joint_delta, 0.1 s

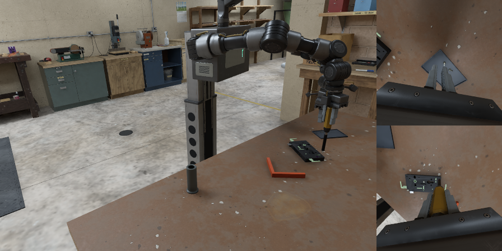R joints 101 1 -130 51 -63 33 84, 671 -143 199, 1 2 -100, 87 -50 0, 28. L joints 80 20 -99 75 -69 -3 133, 584 160 78, 2 -12 -99, 20 97 -11, 12. Torso joints 763. Base. Camera 856 -1283 624, -60 70 -39, 77 63 -5

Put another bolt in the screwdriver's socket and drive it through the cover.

R502501501502499499501472 L491462509430453480637500 B500500500
